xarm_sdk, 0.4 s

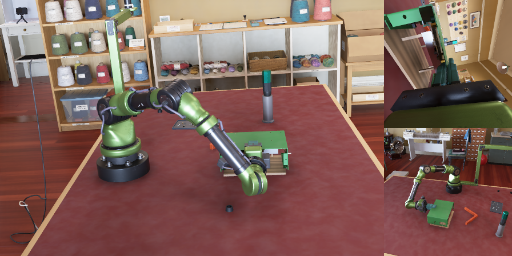R 421 -70 93, 4 100 8, 0 -8 100, 6. Camera 380 -1506 680, -9 94 -34, 99 7 -8
arm.set_servo_cartesian([421.2, -69.9, 93.5, 85.6, -0.1, 177.9])
arm.set_gripper_position(55)

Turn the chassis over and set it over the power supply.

arm.set_servo_cartesian([421.2, -69.0, 88.4, 85.0, -0.2, 177.9])
arm.set_gripper_position(0)
